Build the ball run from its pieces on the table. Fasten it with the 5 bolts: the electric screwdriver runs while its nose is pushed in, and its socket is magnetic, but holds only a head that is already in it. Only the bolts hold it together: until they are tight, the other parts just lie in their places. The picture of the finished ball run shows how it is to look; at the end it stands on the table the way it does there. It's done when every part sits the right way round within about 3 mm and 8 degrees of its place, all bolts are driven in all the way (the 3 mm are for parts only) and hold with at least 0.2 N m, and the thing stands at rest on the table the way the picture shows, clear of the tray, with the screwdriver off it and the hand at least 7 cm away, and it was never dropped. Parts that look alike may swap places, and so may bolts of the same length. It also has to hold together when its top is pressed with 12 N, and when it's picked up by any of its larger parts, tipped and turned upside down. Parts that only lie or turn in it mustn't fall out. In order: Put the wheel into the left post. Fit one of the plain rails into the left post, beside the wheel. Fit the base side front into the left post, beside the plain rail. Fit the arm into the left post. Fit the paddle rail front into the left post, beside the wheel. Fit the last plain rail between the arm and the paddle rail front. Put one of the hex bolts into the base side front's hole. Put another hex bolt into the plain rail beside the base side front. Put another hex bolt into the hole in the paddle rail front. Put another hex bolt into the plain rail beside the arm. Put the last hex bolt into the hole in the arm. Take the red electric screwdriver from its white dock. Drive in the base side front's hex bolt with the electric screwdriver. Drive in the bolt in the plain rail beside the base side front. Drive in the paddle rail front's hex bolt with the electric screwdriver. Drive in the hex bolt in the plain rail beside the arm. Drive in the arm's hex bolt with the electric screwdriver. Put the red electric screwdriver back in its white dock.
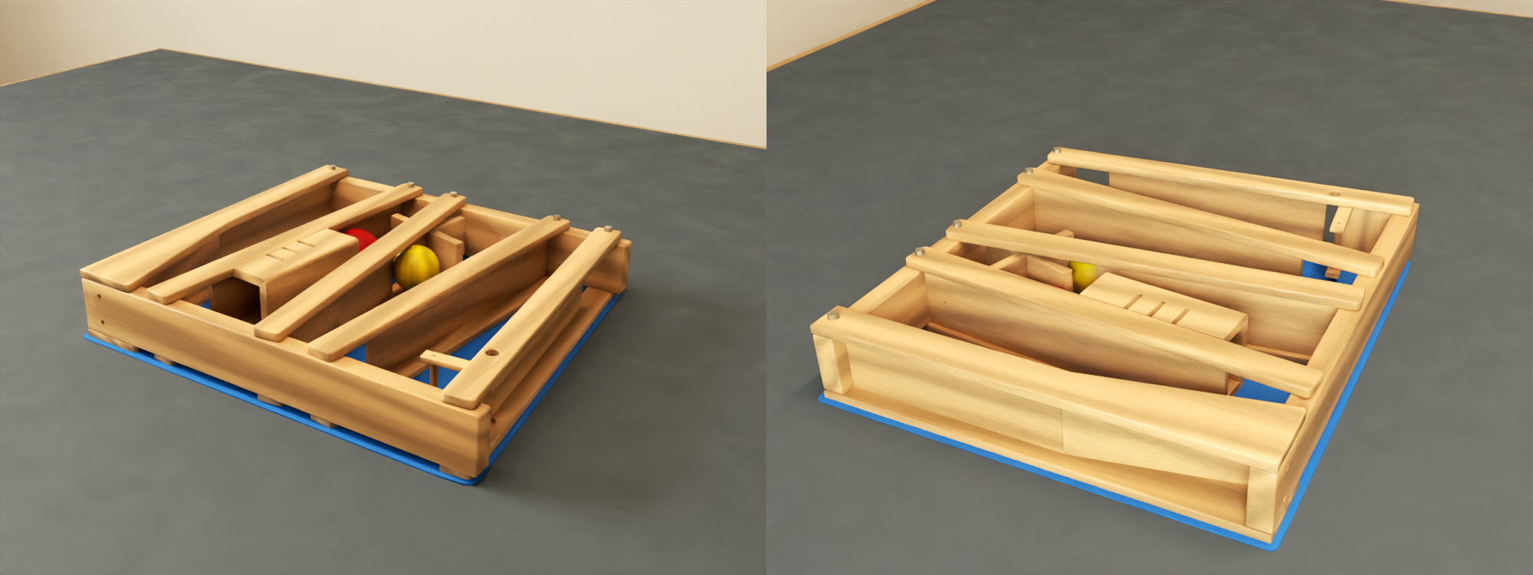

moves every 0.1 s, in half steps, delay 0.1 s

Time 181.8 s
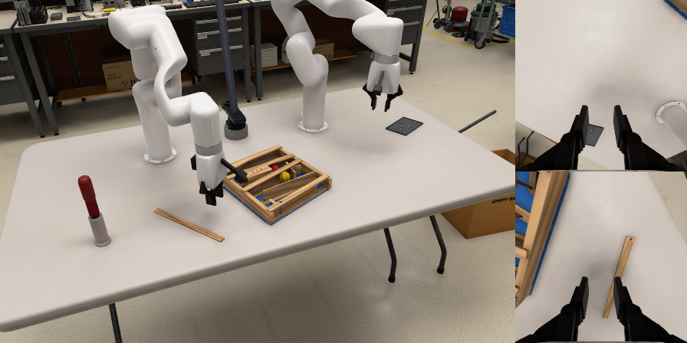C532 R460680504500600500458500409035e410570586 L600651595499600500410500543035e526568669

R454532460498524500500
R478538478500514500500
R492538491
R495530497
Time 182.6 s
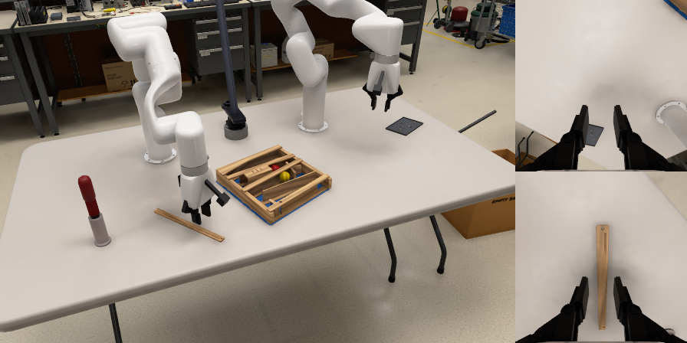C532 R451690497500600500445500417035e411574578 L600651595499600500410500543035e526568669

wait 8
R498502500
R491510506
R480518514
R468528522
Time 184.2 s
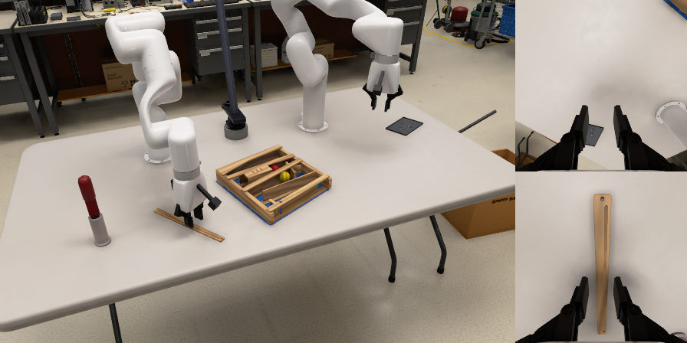C532 R443697502500600500445500417035e409573579 L600651595499600500410500543035e526568669

R493522505
R498512500
R500508500
hold
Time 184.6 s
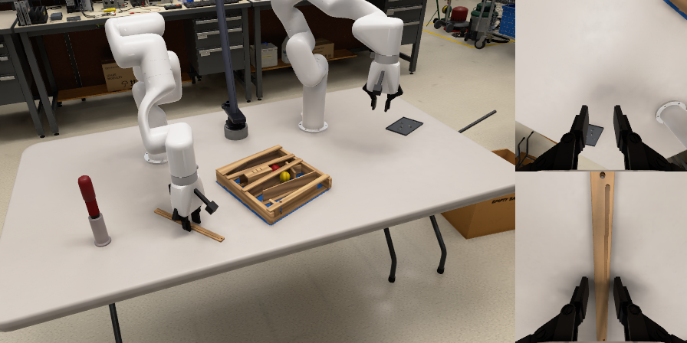C532 R441702503500600500445500417035e410574577 L600651595499600500410500543035e526568669

hold
hold
R500500500
hold
R500502500
R500504500
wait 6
R500502500500500500473
hold
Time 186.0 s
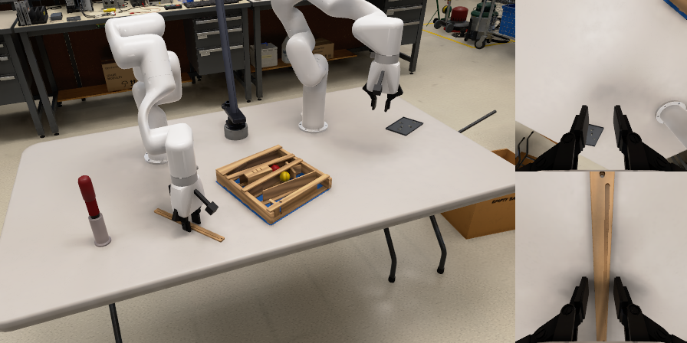C532 R441702503500600500445500417035e410574577 L600651595499600500410500543035e526568669

hold
hold
hold
R498504500
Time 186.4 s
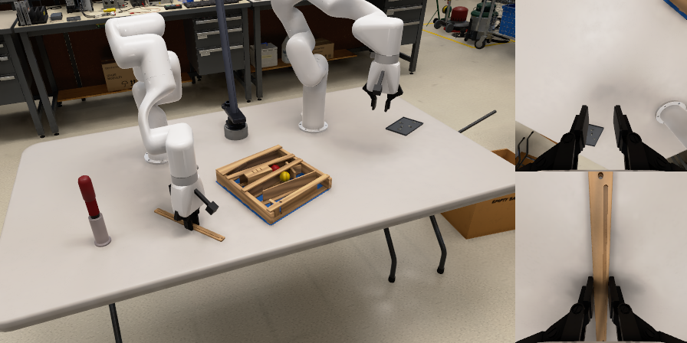C532 R442702503500600500445500416019e410574577 L600651595499600500410500543035e526568669

hold
R498498500
R498490500
R498474500
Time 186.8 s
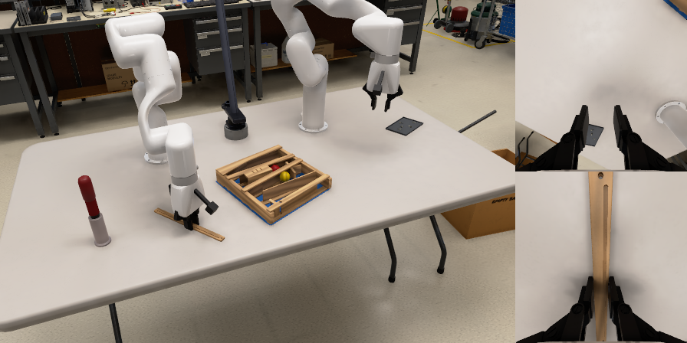C532 R441702504500600500445500416019e410574577 L600651595499600500410500543035e526568669

R498458498
R498458498
R498468498
R500480500
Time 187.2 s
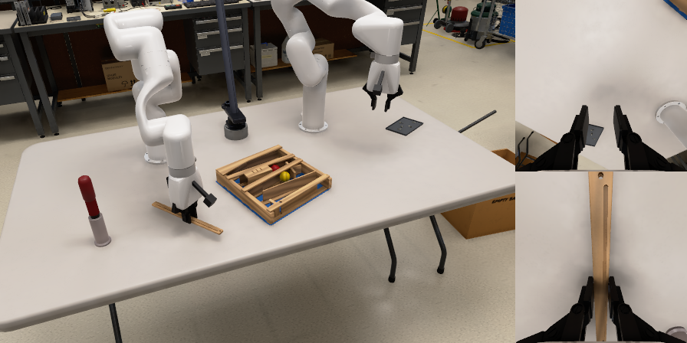C532 R441695503500600500445500417019e408572581 L600651595499600500410500543035e526568669

hold
hold
hold
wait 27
R500496500 L498500498500496502500
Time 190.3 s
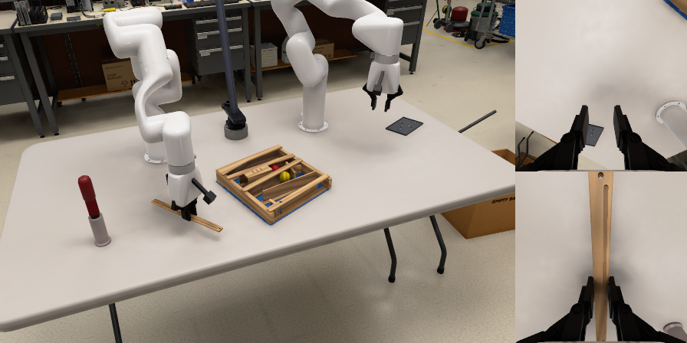C532 R441693503500600500445500417019e407571583 L600651595499600500410500543035e526568669

R502486500 L489500494499488506500
R502472502 L473498487501478514500
R505454505498504502500 L455496478500462524500
R511440506499514508500 L440496472500448533500
